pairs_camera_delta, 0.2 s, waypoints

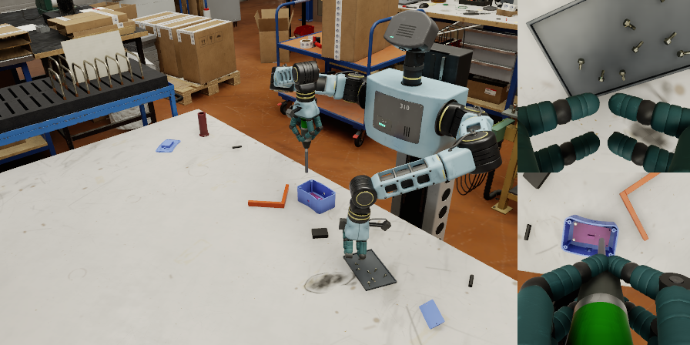R 157 -118 1494, 6 86 50, -74 -30 60, 0, tips 21 -3 125, 19 8 128, -19 9 128, -19 -13 130. L 271 237 1303, -2 85 53, -9 52 -85, 6, tips 19 11 109, 19 -11 109, -19 -11 109, -19 11 109. Base. Camera 929, -6 -86 -51

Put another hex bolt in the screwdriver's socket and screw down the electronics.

R: position x=+0 y=-1 z=-1 rotation rx=-0.2 ry=+0.0 rz=+0.2 thumb thumb_x=-2 thumb_y=+12 thumb_z=-7 index index_x=+0 index_y=-28 index_z=-20 middle middle_x=+0 middle_y=-29 middle_z=-20 ring ring_x=+0 ring_y=+34 ring_z=-23 | L: position x=-1 y=+35 z=-14 rotation rx=-2.3 ry=-24.8 rz=-18.6 grip=+1 thumb thumb_x=+0 thumb_y=+0 thumb_z=+0 index index_x=+0 index_y=+0 index_z=+0 middle middle_x=+0 middle_y=+0 middle_z=+0 ring ring_x=+0 ring_y=+0 ring_z=+0 | base forward=+0 left=+0 turn_left=+0.0
